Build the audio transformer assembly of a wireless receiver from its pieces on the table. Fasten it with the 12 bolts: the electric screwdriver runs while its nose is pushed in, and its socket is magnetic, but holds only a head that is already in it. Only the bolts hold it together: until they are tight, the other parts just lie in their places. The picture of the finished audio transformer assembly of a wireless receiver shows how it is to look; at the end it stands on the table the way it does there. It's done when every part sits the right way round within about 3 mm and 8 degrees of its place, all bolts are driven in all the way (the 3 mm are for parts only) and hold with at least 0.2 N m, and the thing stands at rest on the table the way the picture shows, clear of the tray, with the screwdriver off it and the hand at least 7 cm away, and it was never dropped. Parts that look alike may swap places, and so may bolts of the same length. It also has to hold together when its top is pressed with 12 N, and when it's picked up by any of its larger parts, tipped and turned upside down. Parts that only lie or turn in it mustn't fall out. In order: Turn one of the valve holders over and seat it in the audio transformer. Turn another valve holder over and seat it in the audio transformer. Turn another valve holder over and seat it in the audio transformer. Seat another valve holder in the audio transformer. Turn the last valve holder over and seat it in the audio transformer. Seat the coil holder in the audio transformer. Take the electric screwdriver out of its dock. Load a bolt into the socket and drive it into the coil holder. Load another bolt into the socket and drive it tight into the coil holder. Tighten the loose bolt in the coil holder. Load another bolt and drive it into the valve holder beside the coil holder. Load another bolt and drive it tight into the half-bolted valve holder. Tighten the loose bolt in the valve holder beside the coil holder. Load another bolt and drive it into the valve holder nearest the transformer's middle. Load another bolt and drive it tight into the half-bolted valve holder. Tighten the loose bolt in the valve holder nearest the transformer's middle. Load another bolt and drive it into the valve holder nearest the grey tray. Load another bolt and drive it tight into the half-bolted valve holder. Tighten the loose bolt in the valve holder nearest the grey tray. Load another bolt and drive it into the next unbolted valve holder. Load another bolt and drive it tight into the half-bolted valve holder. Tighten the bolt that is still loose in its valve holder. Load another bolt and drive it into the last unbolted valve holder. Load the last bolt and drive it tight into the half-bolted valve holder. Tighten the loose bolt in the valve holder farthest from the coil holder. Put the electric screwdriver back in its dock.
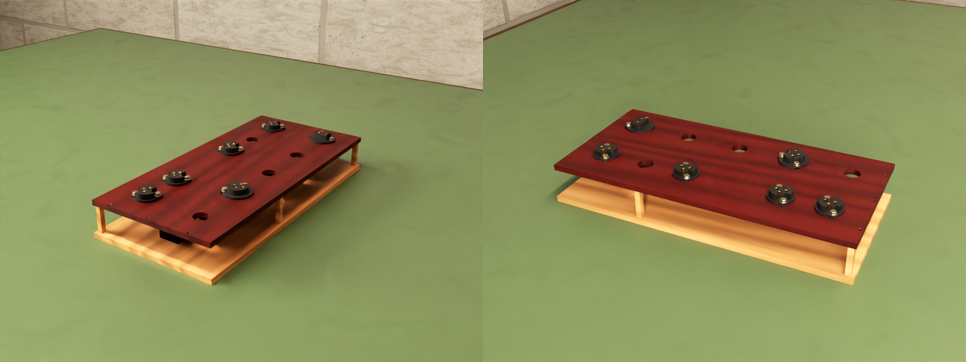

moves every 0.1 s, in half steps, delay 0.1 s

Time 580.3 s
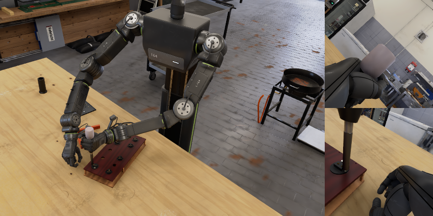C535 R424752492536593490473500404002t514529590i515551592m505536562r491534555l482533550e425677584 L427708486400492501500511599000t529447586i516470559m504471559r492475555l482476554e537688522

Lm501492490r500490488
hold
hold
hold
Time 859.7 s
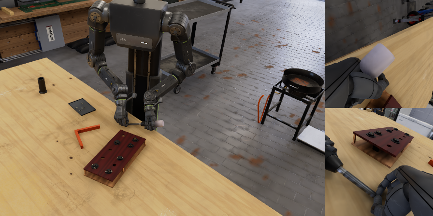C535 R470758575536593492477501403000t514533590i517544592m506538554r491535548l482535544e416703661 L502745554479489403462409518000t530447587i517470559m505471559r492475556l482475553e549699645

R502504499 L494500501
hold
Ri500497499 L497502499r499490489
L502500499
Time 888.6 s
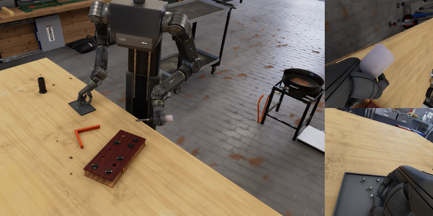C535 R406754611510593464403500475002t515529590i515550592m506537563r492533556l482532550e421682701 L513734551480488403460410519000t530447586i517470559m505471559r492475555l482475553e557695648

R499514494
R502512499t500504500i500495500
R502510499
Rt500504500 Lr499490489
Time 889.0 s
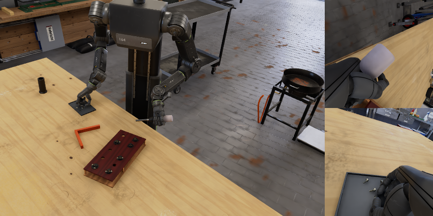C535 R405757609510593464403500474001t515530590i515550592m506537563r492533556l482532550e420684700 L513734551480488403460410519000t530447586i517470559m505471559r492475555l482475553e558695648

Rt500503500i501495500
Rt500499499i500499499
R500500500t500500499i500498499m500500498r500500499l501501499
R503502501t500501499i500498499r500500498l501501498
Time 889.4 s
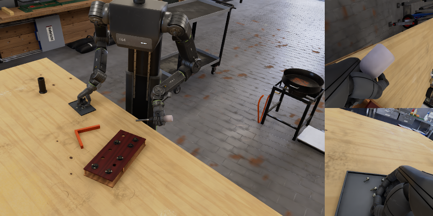C535 R405757609510593464403500474000t515533591i516545592m506537563r492533556l482532550e420684699 L513734551480488403460410519000t530447586i517470559m505471559r492475555l482475553e557695648

Rm500500497
Rr500500498
Rr500501498l500500499
R500502500m500500499
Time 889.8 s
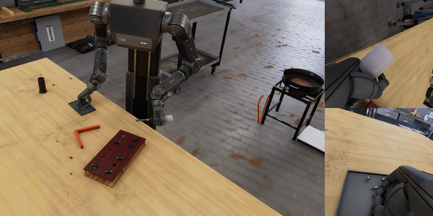C535 R406758609510593464404500474000t515532590i516544592m506537560r492533554l482533548e420684699 L513734551481488403460410519000t530447586i517470559m505471559r492475555l482475553e557695648

hold
R498500501
R497494499
R497488499
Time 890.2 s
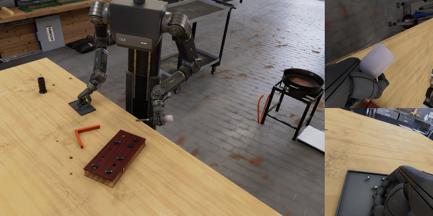C535 R406758609510593464404500474000t515533590i516544592m506537559r492534552l482533547e420684699 L513734551481488403460410519000t530447586i517470559m505471559r492475555l482475553e557695648

R497480499
R500476500
R500474500 Li500491488
R500478500
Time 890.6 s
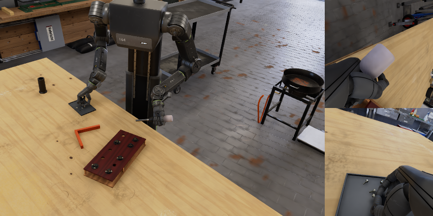C535 R405755609510593464404500474000t515533590i516544592m506537559r492534552l482533547e420683700 L513734551481488403460410519000t530447586i517470559m505471559r492475555l482475553e557695648

hold
hold
Lt499497499i501491488
Lt499497498
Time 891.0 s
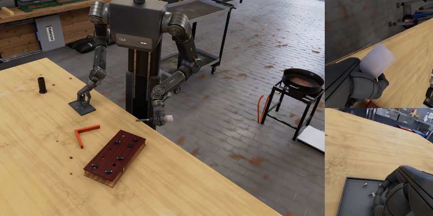C535 R405752609510593464403500474000t515533590i516544592m506537559r492534552l482533547e419683701 L513734551481488403460410519000t529446586i516470559m505471559r492475555l482475553e557695648

hold
Lt499497498
Lt499497498
hold
Lt499496498i502491488r499491488
hold
Lt499497498
Lt499499499
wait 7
Lr499490489
hold
hold
hold
R507496496500496500500t500502499 L498502501
R519492488500490500500 L499506503503500501500i501491488
R540486477500480500500m500500499e489504492 L495516503
R563480465500470500500 L490526503
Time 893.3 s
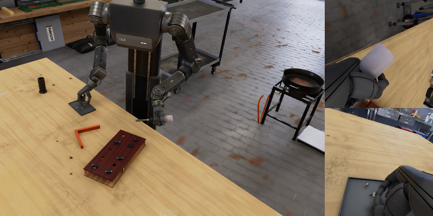C535 R406752609510593464404500473000t515533590i516544592m506537559r492534552l482533547e419683701 L513734551481488403460410519000t529447586i517470559m505471559r493475555l482475553e557695648

R581478456500462500500r500500499 L487532502501502502500
R591478449500456500500e479522472 L486532503
R598478445500454500500 L488526504
R605478446500452500500 L488518504
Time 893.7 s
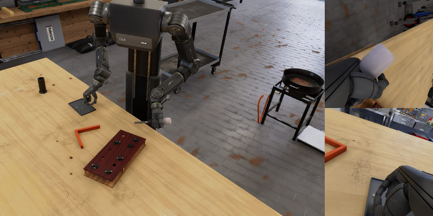C535 R419748602517593467411500454000t515533590i516544592m506537558r492534552l482533547e417685698 L511739551480488403461410519000t529447586i517470559m505471559r493475555l482475553e555696647

R608484442499450498500e485538449 L490512503
R606490439499450498500 L492508502
R603504438501450497500 L492506502
R598514441501450497500 L492504502
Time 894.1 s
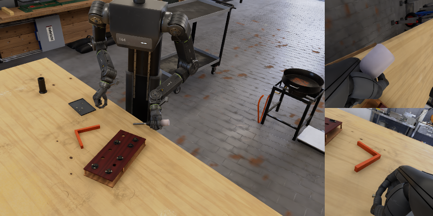C535 R437746593525593473428499431000t514533590i516544592m506537558r492534551l482533547e416691690 L510742552480488403461410519000t529447586i517470559m505471559r493475555l482475553e553697647

R599522443501450497500e487540419 L492504502
R602524445499450498500 L492506502
R602526445500452500500 L492506502l499492485
R599526447500454500500 L493506504
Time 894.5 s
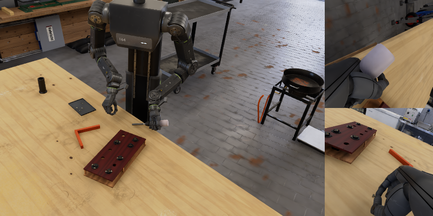C535 R454749583532593481450500413000t514533590i516544592m506537558r492534551l482533547e415698677 L508742552480488403461410519000t529447586i517470559m505471559r493475555l482475553e552697647

R582526453499460498500 L495504503
R560526464501468497500 L496504502
R538526478501478497500e493510452 L496504502
R519528493 L496504502l500491485
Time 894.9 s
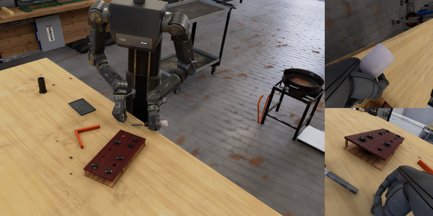C535 R468753575535593489472500404000t514533590i516544592m506537558r492534551l482533547e416703664 L507744552480489403462410519000t529447586i517470559m505471559r493475555l482475553e551698647

R506526499 L495502503
R501522502 L495502503
R499516503
R499510503
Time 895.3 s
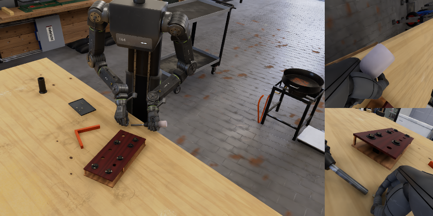C535 R471758574536593492477500403000t514533590i516544592m506537558r492534551l482533547e416704660 L507744552480489403462410519000t529447586i517470559m505471559r493475555l482475553e551698647

R499506503 L498500501502500499500
hold
hold
hold
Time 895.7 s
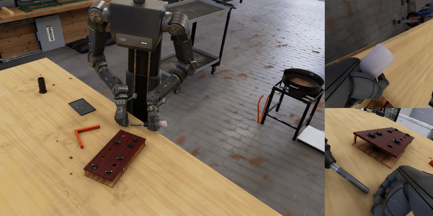C535 R471758574536593491477500403000t515533590i516544591m506537558r492534551l482533547e416703660 L506745552480489403462409518000t529447586i517470559m505471559r493475555l482475553e550698647

hold
Li500491489
hold
Ri500498499
Lr498491489
hold
Lt500498499i501491489
Lt499497499
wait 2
Lt499497498
Rt501501500 Li502491488
Lt499496498
R499502503 Lt499497498
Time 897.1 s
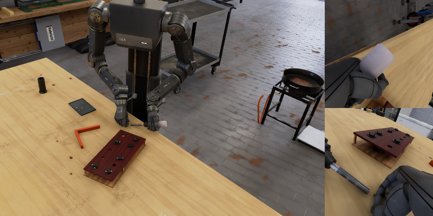C535 R471758574536593491477500403000t515533590i516544591m506537558r492534551l482533547e416704660 L506745552480489403462409518000t529446586i516469559m505471559r492475555l482475553e550698647

Lt499498499r499490488
Rt500503500i500497499l500500499 Lt499499499
Ri501496498m500500499r500501499 L496500500
Rt501504499m500500498r500501498l500500498 L493498499
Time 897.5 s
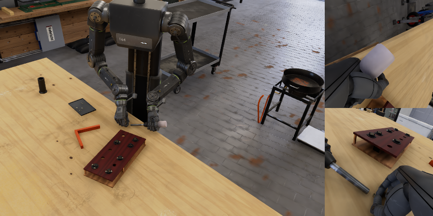C535 R471758574536593491477500403000t515533590i516544591m506537558r492534551l482533547e416704660 L506745552480489403462409518000t529446586i517470559m505471559r492475555l482475553e550698647

R498504501m500500497 L490498498
Rt500503499r500501498l500501498 L488498499
L489500501r499490489
L490500503
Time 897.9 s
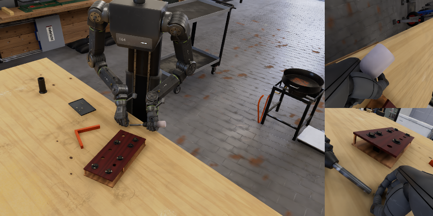C535 R471758574536593491477500403000t515533590i516544591m506537555r492535549l482534545e416703660 L505744552480489403462409518000t529447586i517470559m505471559r492475555l482475553e549698646

L489500505
Rm500501499 L489500505i501491488
L489500505
L488502504
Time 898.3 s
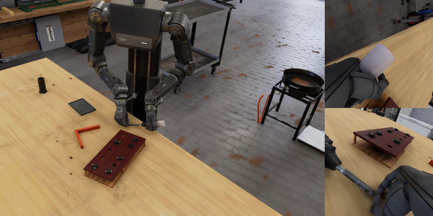C535 R471758574536593491477500403000t515533590i516544591m506537555r492536549l482534544e416703660 L504744553480489403462409518000t529447586i517470559m505471559r493475555l482475553e548699646

L487502505
L487502505
L488502506
hold
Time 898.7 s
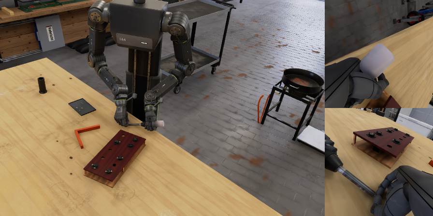C535 R471758574536593491477500403000t515533590i516544591m506538554r492536549l482534544e416703660 L502745553479489403462409518000t529447586i517470559m505471559r493475556l482475553e548699646

hold
hold
L498500501
R504504500t501504499 L500500500l499492485
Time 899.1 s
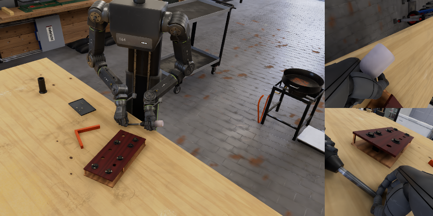C535 R470758574536593491477500403000t514533590i516544591m506538554r492536549l482534544e416703661 L502745553479490403462409518000t529447586i517470559m505471559r493474556l482475553e547699647

L504498498
Rt501503499i500497498 L508496498
Rt500501500i500499500 L512494496r499491488
Rt500499500i500501500 L516492496
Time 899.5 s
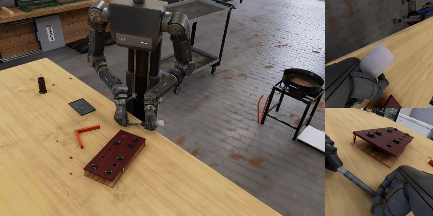C535 R470758574536593491477500403000t514533589i516544591m506538554r492536549l482534544e416703661 L502745553479490403462409518000t529447586i517470559m505471559r493474556l482475553e548699646

Rt500498500 L520490494
Ri500501500 L518490495
L513492498
Ll500491485
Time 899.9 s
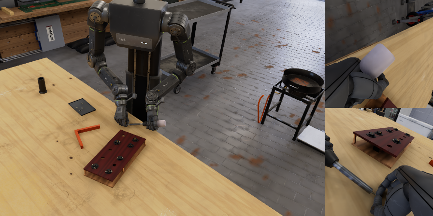C535 R471759574536593491477500403000t515533589i516544591m506538554r492536549l482534544e416704660 L505743552480489403461410518000t529447586i517470559m505471559r493475555l482475553e550698647

Ri500502501
hold
Rt500498501
hold
Rt499497502i499502502 L500500500
hold
Ri500503502
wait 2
Rt499497502
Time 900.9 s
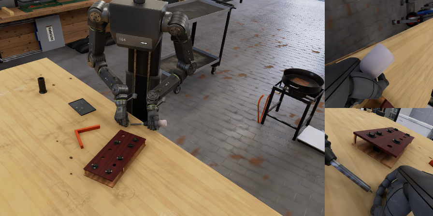C535 R471759574536593491477500403000t514532589i516545591m506538554r492536549l482534544e416703660 L506743552480489403461410518000t529447586i517470559m505471559r493475555l482475553e551698647

hold
Ri499502501 Li500491488
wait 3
Lt500498499i501491488r499490489
Rt500497502i500501501 Lt499497499
hold
Lt499497498
hold
Lt499496498
Ri500501501 Lt499496498l499492485
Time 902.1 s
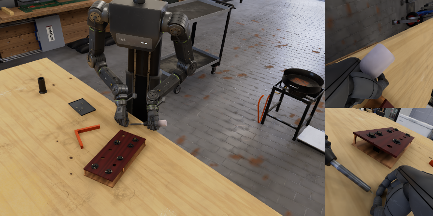C535 R471758574536593491477500403000t514531590i516546591m506538554r492536549l482534544e416704660 L506743552480489403461410518000t529446586i516470559m505471559r493475555l482475553e551698647

Li502491488
Lr498490489
hold
L500498500t499498499
R499502503i500500501 L503494501t499499499
R499498503 L506488499
R499494503 L509478495499502498500l500491485
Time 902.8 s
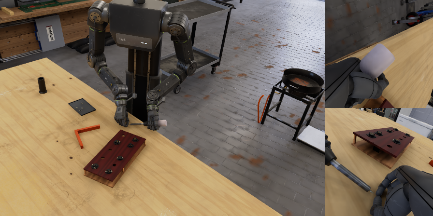C535 R471758574536593491477500403000t515531590i516546591m506538554r492536549l482534544e416704660 L506743552480489403461410518000t530447586i517470559m505471559r492475555l482475553e551698647

R499488503t499495501i499503500 L507468492496504497500
R497480499 L495452489491510491500
R495476494t500500499i499504499m500499503r500500502l500500501 L481442485484516486500
R488472486m500500505r500500503l500500503 L464434478479522481500
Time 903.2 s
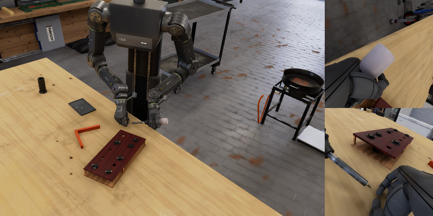C535 R471757574536593492477500403003t514527591i516548592m506538554r492536549l482534544e416703661 L507738551477487403460411521000t530447586i517470559m505471559r492475556l482475553e553697647

R484468477r500498505 L452428473476526479500r499490489
R483464471m499500505r500499503l500500503 L445428472472528476500i501491488
R481462467l501498503 L443426468472530476500
R478462466m500499503r500499502l501499503 L443426468471530474500
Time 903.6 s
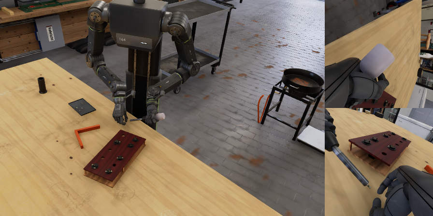C535 R468752571536593492477500403003t514528590i515550591m506537559r492534553l482534547e414703659 L500726547462478410454420538000t530447586i517470559m505471559r492474556l482475553e555697643

R475462468r500500502l500499502e476500470 L445422467472530476500
R476462470m500500501l500500501 L447420471472530476500
R477460469r500500501 L449422475472530476500
R477460469 L447426476471530474500
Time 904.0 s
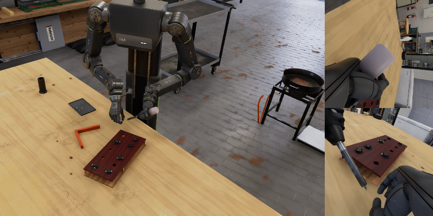C535 R465745565536593492477500403002t514529590i515550591m505536562r492534555l482533550e410704654 L489713542444471422452435559000t529447586i517470559m505471559r492474556l482475553e557699635

R478460466 L442436476471530474500
R478462466 L442448471471530474500r499491488
R478464466 L442462467474530475500
R478468466 L444478466474530475500
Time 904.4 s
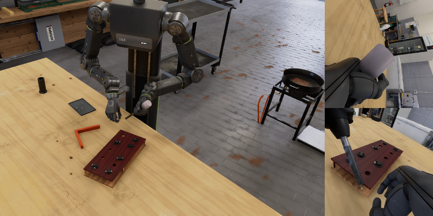C535 R461740560536593492477500403002t514529590i515550591m505537562r492534556l482533550e408703649 L481703538430469436455451574000t529447586i517470559m505471559r492474556l482475553e558700626

R478478466 L443490468473530473500
R477492464 L443496468473530473500
R476508463 L445500467473530473500
R474520462 L445500467473530473500
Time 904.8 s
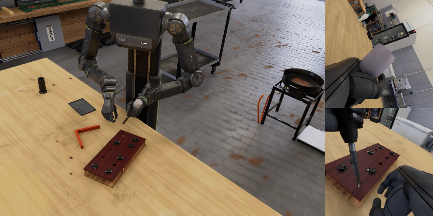C535 R457735553536593492477500403002t514529590i515550591m505537562r492534556l482533550e406703643 L469699532414472457464473589000t529447586i517470559m505471559r492475555l482475553e557700615

R474528462 L447500467474530475500
R474532462 L445500467474530475500
R476532463 L445500467473530473500
R476530463 L444502470474528475500
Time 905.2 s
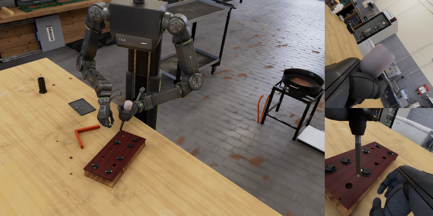C535 R453739547536593492477501403002t514529590i515550591m505537562r492534556l482533550e405702639 L460699527406478474476490597000t530447586i517470559m505471559r492475555l482475553e555698601

R477530464e493494470 L450504472476526476500
R475532464 L462510479481520481500
R473532465 L475516486487514484500
R474530466 L487524493493508490500
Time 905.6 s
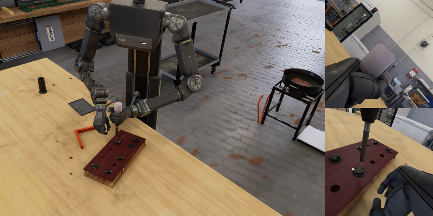C535 R449745540536593492477501403002t514529590i515550591m505537562r492534556l482533550e404701634 L450700522401489494493509599000t529447586i517470559m505471559r492475555l482475553e552693586

R476526470 L496524497i500491489
R481522476 L498520501
R486514482 L498514501r500490489
hold
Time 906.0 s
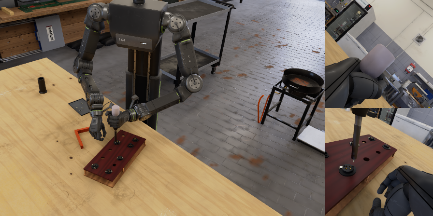C535 R445750535536593492477501403002t514529590i515550591m505537562r492534556l482533550e403700629 L449704521400492497496512599000t529447586i516470559m505471559r492475555l482475553e551690582

Lt499498499i501491489
Lt499497499r499490489
L502500504
Lt499497498
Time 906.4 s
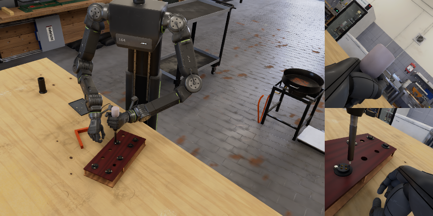C535 R444751533536593492477500403002t514529590i515550591m505537562r492534556l482533550e404700628 L448706521400493497497512599000t529447586i516469559m505471559r493474555l482475553e550690582

hold
L499498503499500498500t499496498
Li502491488
Lt499496498m499491491
hold
Lt499498499r498490489
Lt499499499
hold
Lm500492490
hold
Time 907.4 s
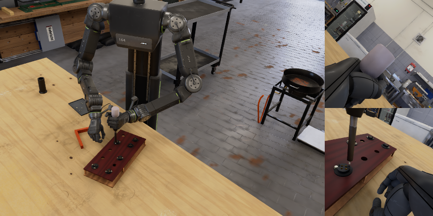C535 R444751533536593492477500403002t514529590i515550591m505537562r492534556l482533550e404700628 L448706522400493497497512599000t529447586i517470559m504471559r492474555l482475553e551691582

hold
hold
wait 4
Li501491488
L500500504l499492486
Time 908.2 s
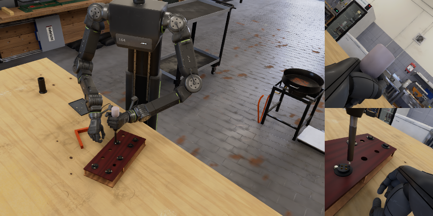C535 R444751533536593492477500403002t514529590i515550591m505537562r492534556l482533550e404700628 L448706521400493497497512599000t529447586i517470559m504471559r492474555l482475553e551691582

L501504506r499490489
Lm500492490
L500502504
hold
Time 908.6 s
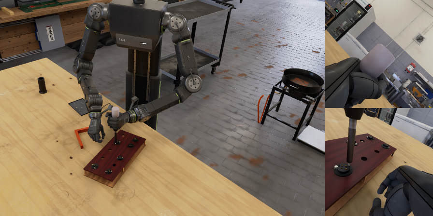C535 R444751533536593492477500403002t514529590i515550591m505537562r492534556l482533550e404700628 L448707522400493497497512599000t529447586i517470559m504471559r492474555l482475553e551691582

L499500503
Ll500492485
hold
L499498503
Lr500491488
hold
L502498504
hold
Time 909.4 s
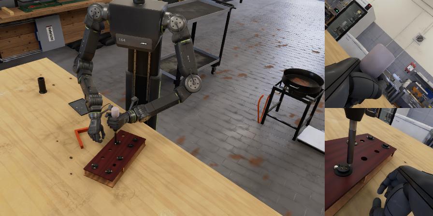C535 R444751533536593492477500403002t514529590i515550591m505537562r492534556l482533550e404700628 L448707522400493497497512599000t529447586i517470559m505471559r493475555l482475553e550691582

L502498504
L499498503r499490489
Lm500492490
L499500503
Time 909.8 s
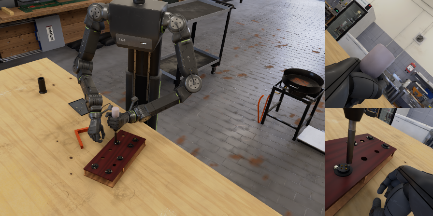C535 R444751533536593492477500403002t514529590i515550591m505537562r492534556l482533550e404700628 L448707522400493497497512599000t529447586i517470559m505471559r493475555l482475553e550691582

hold
L501500502
hold
Lr498491489
